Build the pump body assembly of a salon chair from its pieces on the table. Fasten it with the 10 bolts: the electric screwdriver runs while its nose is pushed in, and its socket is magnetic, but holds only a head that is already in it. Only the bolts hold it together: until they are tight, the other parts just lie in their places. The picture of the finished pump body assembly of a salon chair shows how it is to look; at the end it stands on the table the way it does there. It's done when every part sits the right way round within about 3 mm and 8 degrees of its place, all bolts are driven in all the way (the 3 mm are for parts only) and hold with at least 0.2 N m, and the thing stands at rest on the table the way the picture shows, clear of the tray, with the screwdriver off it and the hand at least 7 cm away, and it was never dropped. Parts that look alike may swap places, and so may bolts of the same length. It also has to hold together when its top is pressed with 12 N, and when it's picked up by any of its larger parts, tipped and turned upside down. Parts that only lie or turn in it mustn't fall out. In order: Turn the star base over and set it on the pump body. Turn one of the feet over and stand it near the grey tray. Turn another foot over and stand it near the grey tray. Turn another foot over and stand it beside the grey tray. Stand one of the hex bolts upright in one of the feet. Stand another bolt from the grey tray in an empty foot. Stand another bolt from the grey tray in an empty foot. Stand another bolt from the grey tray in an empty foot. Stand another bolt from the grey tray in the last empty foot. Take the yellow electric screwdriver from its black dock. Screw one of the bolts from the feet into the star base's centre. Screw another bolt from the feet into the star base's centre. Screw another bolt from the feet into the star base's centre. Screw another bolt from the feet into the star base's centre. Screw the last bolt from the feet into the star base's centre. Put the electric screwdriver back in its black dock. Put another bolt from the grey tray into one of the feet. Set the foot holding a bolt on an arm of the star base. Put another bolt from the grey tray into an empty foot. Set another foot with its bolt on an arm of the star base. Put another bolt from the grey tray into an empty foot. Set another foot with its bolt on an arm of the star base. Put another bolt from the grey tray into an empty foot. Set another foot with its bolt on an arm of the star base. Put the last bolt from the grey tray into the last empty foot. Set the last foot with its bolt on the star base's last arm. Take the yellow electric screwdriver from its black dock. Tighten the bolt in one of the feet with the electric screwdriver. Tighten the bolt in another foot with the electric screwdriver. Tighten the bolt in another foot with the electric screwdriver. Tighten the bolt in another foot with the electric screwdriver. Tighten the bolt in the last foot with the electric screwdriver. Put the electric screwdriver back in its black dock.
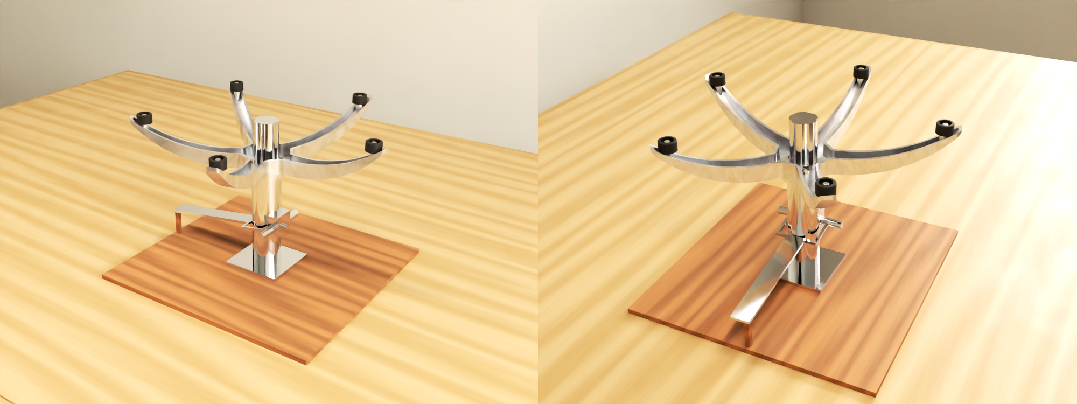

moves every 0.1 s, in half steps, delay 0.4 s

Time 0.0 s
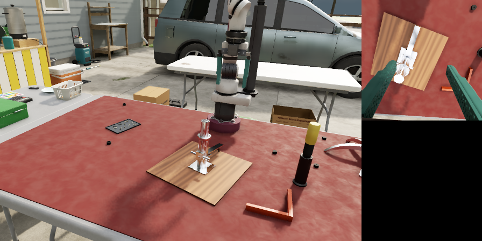C524 R544564473500600499593499464080

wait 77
R501508502500498500500
R500518506500494500500
R501526511500484500500
R501532513500474500500
R503536513500466500500
R503538513500464500500
R503538513500462500500
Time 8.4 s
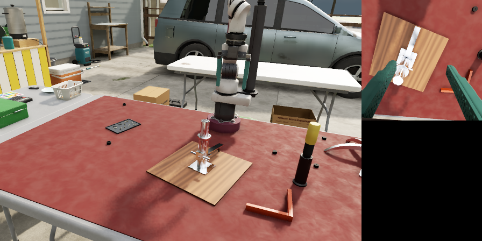C524 R544566474500600499594499467080

R500538515500460500500
R502536515500462500500
R502536515500462500500
R503536513500464500500
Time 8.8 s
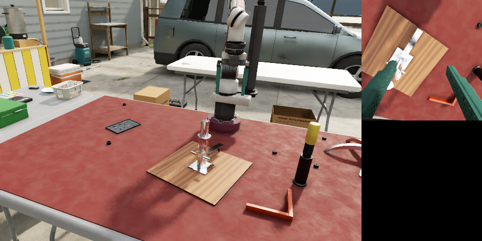C524 R545574476501600499599499490080

R501536513500466500500
R501530511500476502500
R502524509500488500500
R500514506
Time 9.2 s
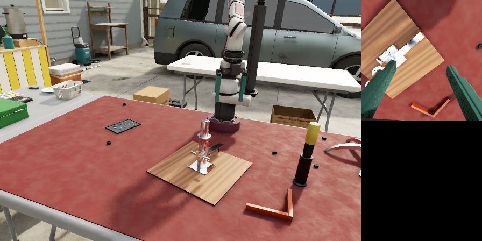C524 R546581478501600499599499514080

hold
hold
hold
hold
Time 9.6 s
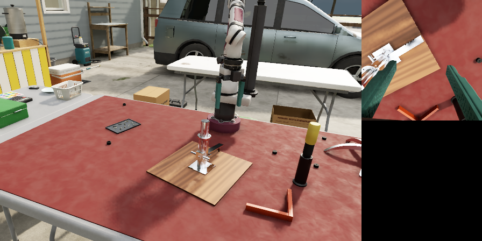C524 R546588481501600499595499532080

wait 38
R502496500
R502488499
R507482498
R517482498
R533488500500504498500
R549498500503510495500
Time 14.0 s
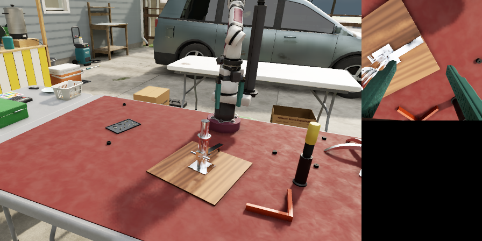C524 R546588481501600499595499532080

R566508500507518487500
R579514499513532481500
R585516499521544474500
R587516499529554468500
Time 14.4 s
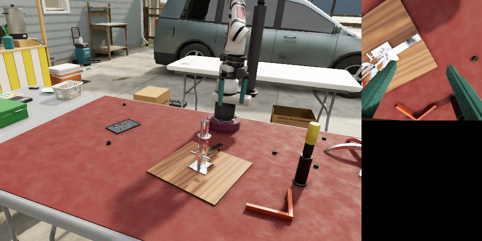C524 R550584481501600499595499531080

R587518499536562466500
R584516501539564469500
R584512501544562472495
R585510499550562473500
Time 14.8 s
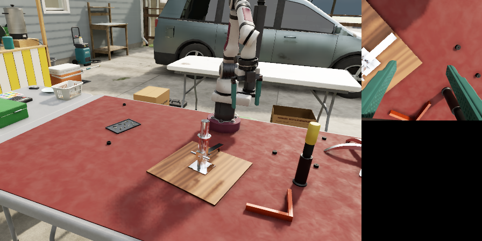C524 R565587481513599507599487510080

R583510496553560476490
R583506498555558479500
R583504498558556482494
R583504498562554485500
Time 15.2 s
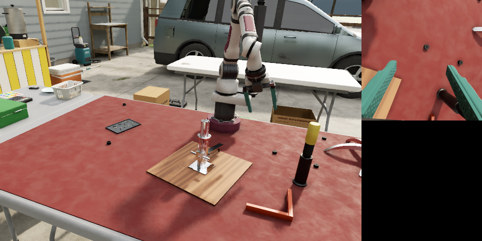C524 R582590482538590522588471462080

R582504496563552487495
R582504496567550488500
R582502494568548490495
R584502494570546491500
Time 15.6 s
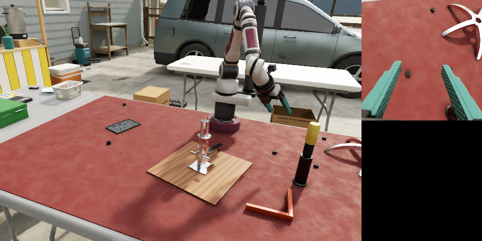C524 R597592482558574532565482426064

R582502494570542493495
R581504491572540493500
R579506491574538494495
R577508491574536494500
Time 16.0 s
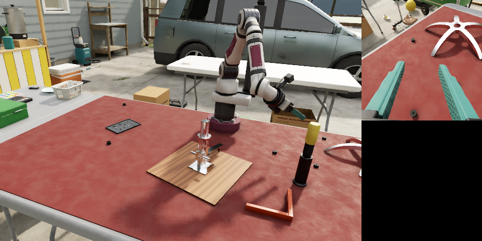C524 R616592482578550539531523408054

R577510489576536494500
R578510485575534496500
R579514483573530496500
R577518480565526496500
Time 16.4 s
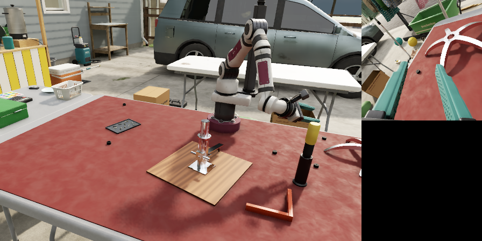C524 R634592481589527536509566426044

R571522479552522497503
R565528479538516497500
R554536483525512498500
R538544487515508500495
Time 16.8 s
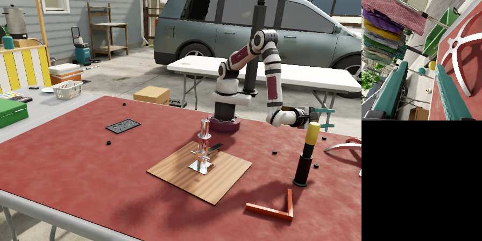C524 R650594478596508525500595469044

R523546491506506500500
R510540492
R503528495
R500514498
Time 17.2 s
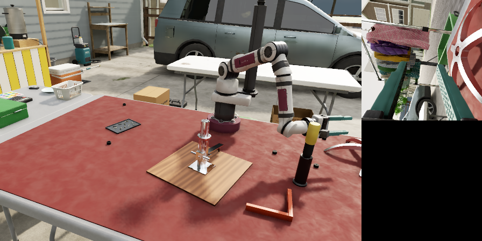C524 R664599474599500516500600497047

hold
hold
hold
hold
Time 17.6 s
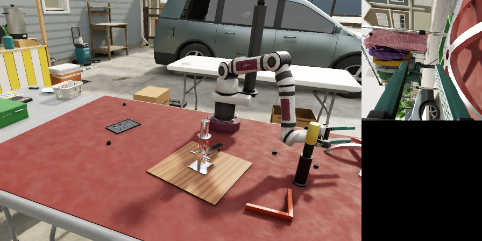C524 R667607473599499514501600500042

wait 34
R502502500
R505508505
R509518513
R515530522
R522542528501500502500
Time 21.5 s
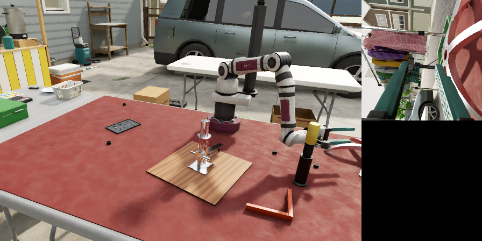C524 R667607473599499514500600500042

R524548529
R522552528
R521550524
R520546518
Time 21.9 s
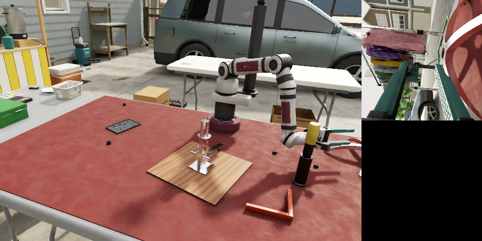C524 R669611475599499514501600500042

R526534513
R532524510
R544512507
R548504506
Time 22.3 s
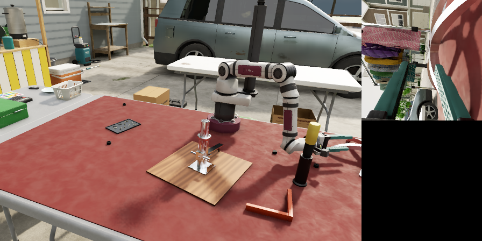C524 R674621481599500514500600501042

R542500504
R532500504
R522500503
R516500502
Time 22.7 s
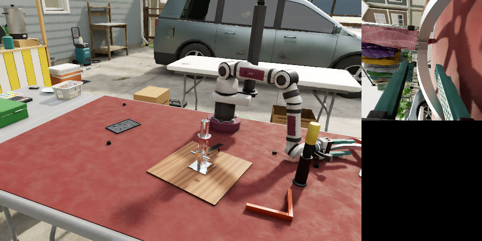C524 R680627483599500514500600501042

R508500500
R506500500
hold
R500498500500500500460
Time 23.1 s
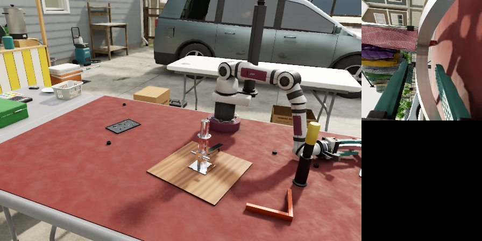C524 R688627484599500514500600501042

R500498500500500500460
R500500500500500500460
R500500500500500500465
hold
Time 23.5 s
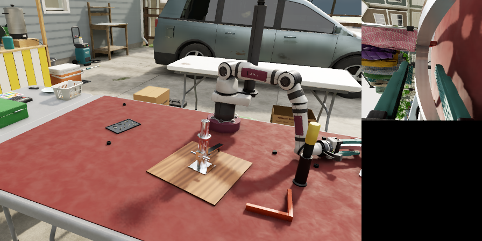C524 R689627484599500514500600501042

hold
hold
hold
hold
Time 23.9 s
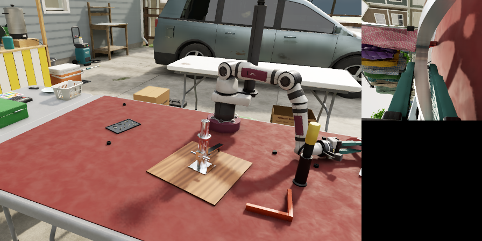C524 R689626484599499514501600500021

hold
hold
hold
hold
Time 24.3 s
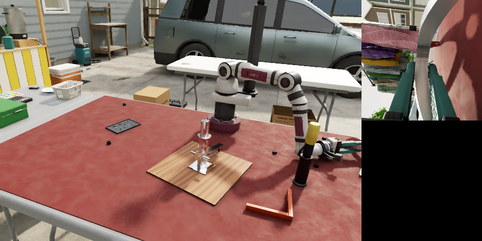C524 R689626484599498514502600499020

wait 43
R498500500
R498490500
R498472501
R498446501
R497422497499500504500
R494406490494500499500
R491400485491502496500
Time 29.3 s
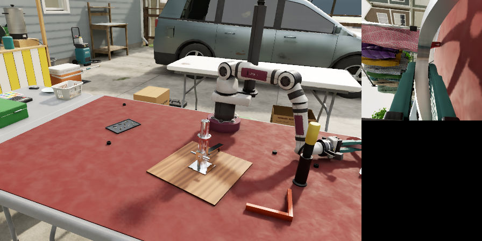C524 R689624484599498514502600500019

R488398483483504494500
R485400480477506494500
R479406476470508495500
R474412473464510495500
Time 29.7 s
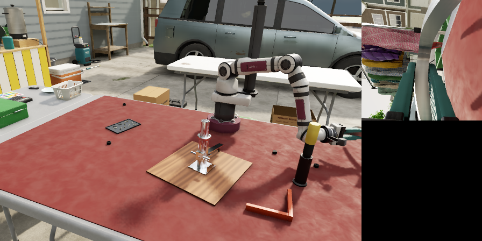C524 R688609483599502513498600498019

R470422472462510497500
R468432473462510497500
R464440470462510497500
R460448469461510498500
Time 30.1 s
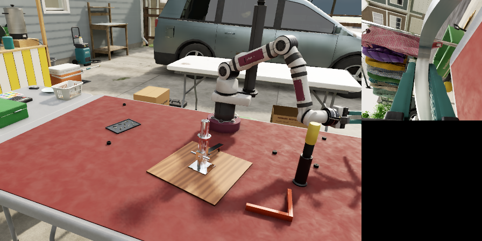C524 R684590479600502507499598481019

R455454466461512500500
R449460464461512500500
R445464463461512500500
R441470462460510502500
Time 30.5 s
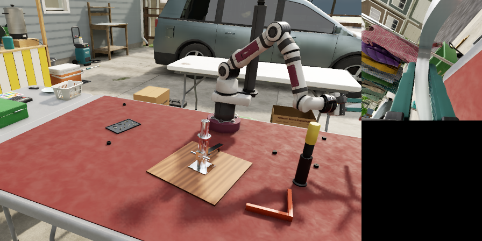C524 R677577473600502499497590456019

R439474462460510504500
R438480462462512505500
R436482461462512505500
R434486461461512507500
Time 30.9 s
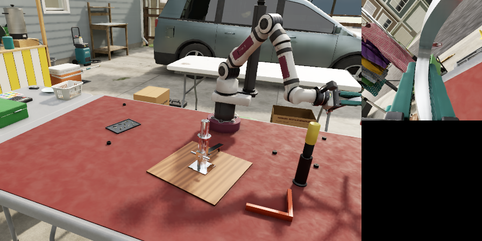C524 R666570467599503489491574434019

R432486460461512507500
R431488462461512509500
R431490462463512509500
R431492462462512511500
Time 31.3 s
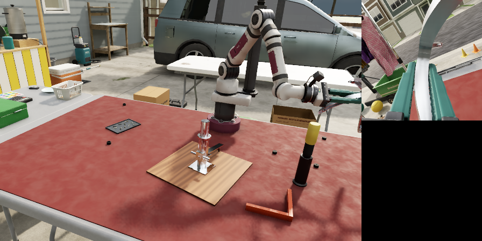C524 R655567460598503482483556419019

R429492461462512511500
R429494463462512511500
R427494463462512513500
R426494465464512513500
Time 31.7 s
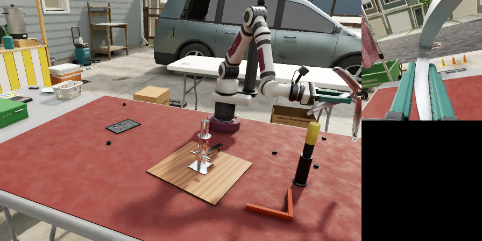C524 R641566453596504473473531409019

R426494467464512513500
R425494469463512515500
R423494468465512516500
R423494470465512518500
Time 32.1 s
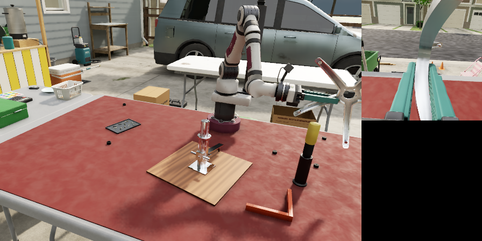C524 R624565444593504463463501407019

R422494472465512518500
R421494476466512518500
R421494480466512518500
R419494486466510520500
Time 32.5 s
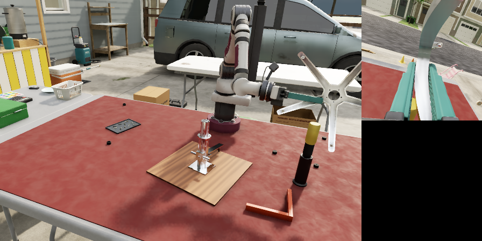C524 R609565438589505455457474414019

R418494490467510523500
R419494496467512523500
R419496502467512523500
R419498509467512523500
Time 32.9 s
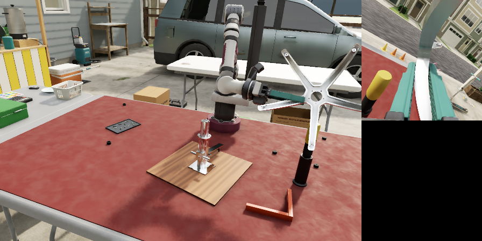C524 R592564434584505447456448426019

R420500513469510523500
R423502520471510524500
R424504524471510526500
R425506526470512528500
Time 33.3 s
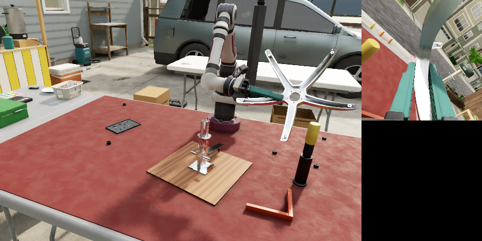C524 R576564434579506439462427444019

R427508529472510528500
R426512533472510528500
R423514536473510526500
R420516538475510527500
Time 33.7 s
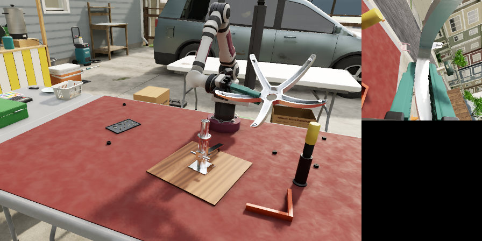C524 R560565438573507432474411463019

R417520541479508526500
R415524544482508522500
R416528545485506519500
R424532541488506514500
